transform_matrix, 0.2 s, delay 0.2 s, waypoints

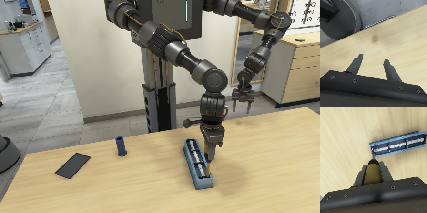R 652 -130 188, 0 0 -100, -95 31 0, 34. L 402 267 115, 0 0 -100, 73 68 0, 60. Base. Camera 1123 -507 744, -80 32 -51, 41 91 -7
right matrix: -0.312 -0.950 -0.003 0.652 -0.950 0.312 0.002 -0.130 -0.001 0.004 -1.000 0.188; gripper: 0.034
left matrix: -0.681 0.733 0.002 0.402 0.733 0.681 0.002 0.267 0.000 0.003 -1.000 0.115; gripper: 0.060
base: 0.000 0.000 0.000

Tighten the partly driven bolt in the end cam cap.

right matrix: -0.314 -0.950 -0.002 0.650 -0.950 0.314 0.000 -0.137 0.001 0.002 -1.000 0.198; gripper: 0.025
left matrix: -0.678 0.735 0.003 0.401 0.735 0.678 0.002 0.268 0.000 0.003 -1.000 0.116
base: 0.000 0.000 -0.001
